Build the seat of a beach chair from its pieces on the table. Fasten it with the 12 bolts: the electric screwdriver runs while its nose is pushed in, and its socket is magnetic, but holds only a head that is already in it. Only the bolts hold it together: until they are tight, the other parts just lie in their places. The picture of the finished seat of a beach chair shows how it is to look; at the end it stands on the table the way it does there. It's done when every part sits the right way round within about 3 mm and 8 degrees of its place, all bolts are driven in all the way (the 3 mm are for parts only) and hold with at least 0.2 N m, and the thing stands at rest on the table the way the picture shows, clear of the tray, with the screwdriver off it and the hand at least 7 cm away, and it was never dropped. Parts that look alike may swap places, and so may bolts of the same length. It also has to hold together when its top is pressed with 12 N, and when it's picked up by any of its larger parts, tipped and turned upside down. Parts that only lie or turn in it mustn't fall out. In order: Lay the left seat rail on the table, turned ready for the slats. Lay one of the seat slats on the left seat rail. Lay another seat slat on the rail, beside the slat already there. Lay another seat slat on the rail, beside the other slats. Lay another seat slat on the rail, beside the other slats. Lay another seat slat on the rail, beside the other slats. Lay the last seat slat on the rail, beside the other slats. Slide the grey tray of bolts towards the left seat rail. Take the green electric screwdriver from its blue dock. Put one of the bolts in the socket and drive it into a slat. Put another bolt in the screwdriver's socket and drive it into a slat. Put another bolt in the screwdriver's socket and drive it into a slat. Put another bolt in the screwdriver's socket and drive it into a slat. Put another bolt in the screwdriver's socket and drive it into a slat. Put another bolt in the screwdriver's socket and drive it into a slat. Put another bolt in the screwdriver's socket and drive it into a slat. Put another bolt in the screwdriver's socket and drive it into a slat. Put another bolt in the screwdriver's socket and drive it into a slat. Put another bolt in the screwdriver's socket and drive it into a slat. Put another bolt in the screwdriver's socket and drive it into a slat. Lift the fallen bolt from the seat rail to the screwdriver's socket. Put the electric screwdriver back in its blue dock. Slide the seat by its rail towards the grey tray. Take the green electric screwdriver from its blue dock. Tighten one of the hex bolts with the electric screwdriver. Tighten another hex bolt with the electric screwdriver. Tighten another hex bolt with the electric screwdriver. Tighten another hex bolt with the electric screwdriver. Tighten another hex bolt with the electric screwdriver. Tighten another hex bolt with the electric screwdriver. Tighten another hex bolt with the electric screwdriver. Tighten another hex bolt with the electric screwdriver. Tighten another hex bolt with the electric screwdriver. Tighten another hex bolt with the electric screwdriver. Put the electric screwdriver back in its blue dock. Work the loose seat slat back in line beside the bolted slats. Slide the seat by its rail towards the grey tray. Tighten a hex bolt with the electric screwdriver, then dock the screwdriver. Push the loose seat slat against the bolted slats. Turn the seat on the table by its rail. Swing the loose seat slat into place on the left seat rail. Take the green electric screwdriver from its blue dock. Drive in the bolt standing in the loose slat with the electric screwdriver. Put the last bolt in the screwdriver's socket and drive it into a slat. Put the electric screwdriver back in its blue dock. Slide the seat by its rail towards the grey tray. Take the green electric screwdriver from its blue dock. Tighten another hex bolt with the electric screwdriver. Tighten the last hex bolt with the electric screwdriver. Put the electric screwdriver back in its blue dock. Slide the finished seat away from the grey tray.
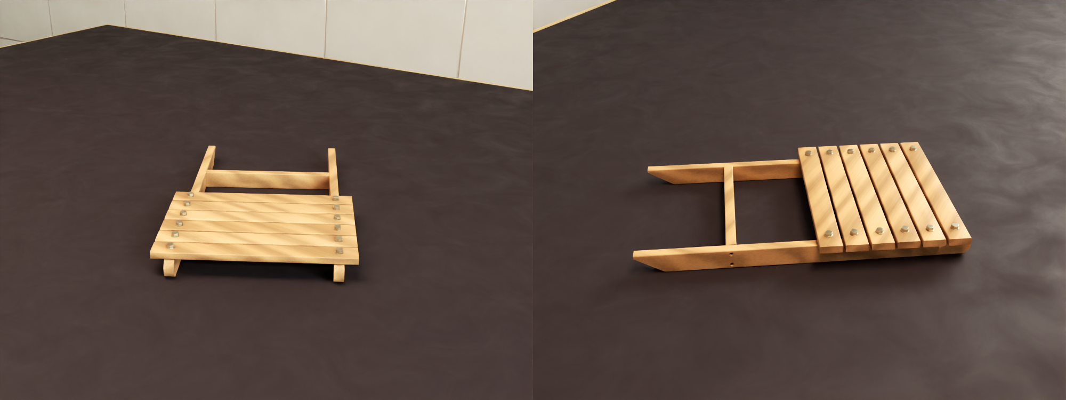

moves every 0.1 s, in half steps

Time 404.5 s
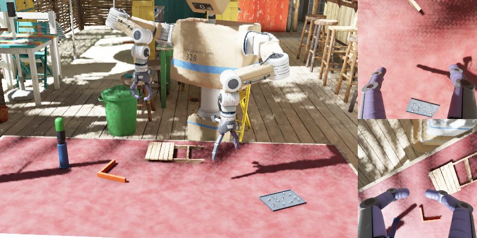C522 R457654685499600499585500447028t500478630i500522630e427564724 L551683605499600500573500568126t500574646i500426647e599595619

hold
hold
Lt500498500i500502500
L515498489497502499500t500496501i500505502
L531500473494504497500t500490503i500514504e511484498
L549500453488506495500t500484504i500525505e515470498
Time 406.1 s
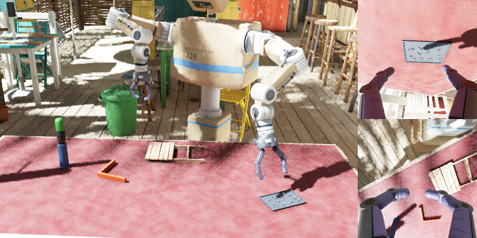C522 R457654685499600499585500447028t500478630i500522630e427564724 L592685562517589457591503542096t500557646i500444647e615591620

L562518432479512487500t500499500e505526501
L557532435484510488500
L550544443488506491500
L535556457
L519554468
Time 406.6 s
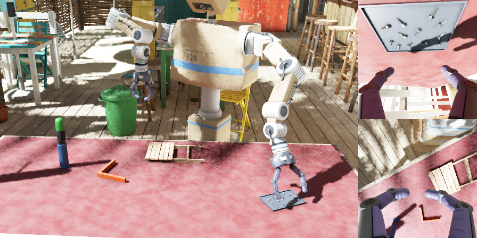C522 R457654685499600499585500447028t500478630i500522630e427564725 L604695547521583448593500537096t500556646i500444646e613601620

L507544480
L503532489
L501518497
L499506503
hold
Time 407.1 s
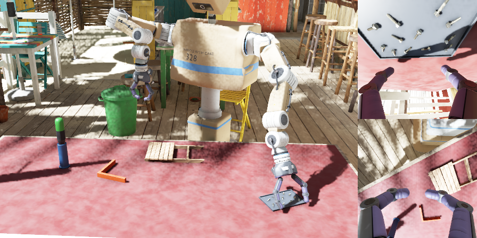C522 R457654685499600499585500447028t500478630i500522630e427564725 L606703543521582447593500537096t500556646i500444646e607609622

hold
hold
L499498503
L499506503
L498512504
L498514504
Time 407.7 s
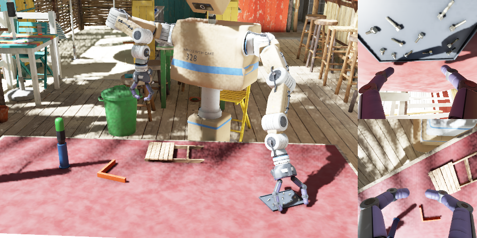C522 R457654685499600499585500447028t500478630i500522630e427564725 L606705543521582447593500537096t500556646i500444646e605611622

L500512504
L500508504
L503504505
Li500500501
hold
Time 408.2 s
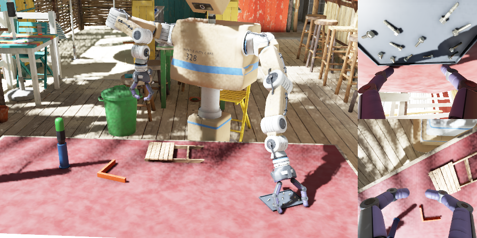C522 R457654685499600499585500447028t500478630i500522630e427564724 L606707543521582447593501537096t500556646i500444646e603615623

Lt500500501
hold
hold
L500502504
L500500504
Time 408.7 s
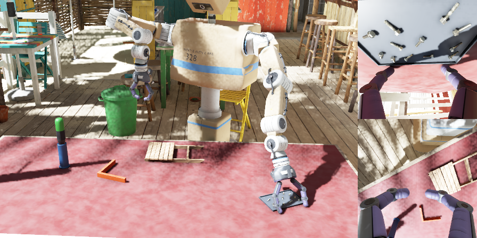C522 R457654685499600499585500447028t500478630i500522630e427564724 L605707543521582447593501537096t500557646i500444647e603615623

L500498507
L501498509
L498498513
L498498517503500501500
L496498521
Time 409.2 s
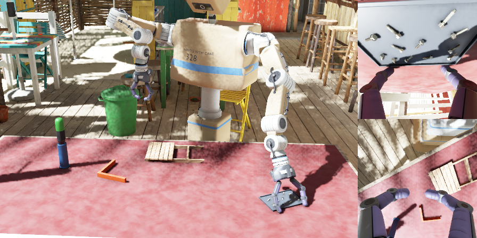C522 R457654685499600499585500447028t500478630i500522630e427564724 L605707544520582447593501537096t500556646i500444647e605613623

L496498521505500501500
L494498522
L491500524505500501500t500501499
L489500529506500503500
L487500533508500502500
